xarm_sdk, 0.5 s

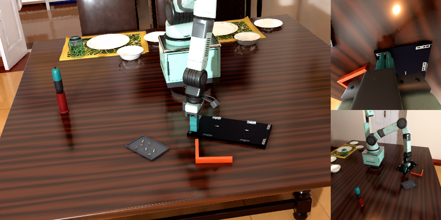R 417 -62 26, -2 -4 -100, -87 49 0, 6. Camera 1885 -324 947, -87 9 -49, 14 99 -6
arm.set_servo_cartesian([416.7, -62.2, 25.9, -180.0, -2.6, -119.1])
arm.set_gripper_position(56)

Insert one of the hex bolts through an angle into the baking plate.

arm.set_servo_cartesian([416.5, -62.1, 25.7, -180.0, -2.7, -119.2])
arm.set_gripper_position(182)
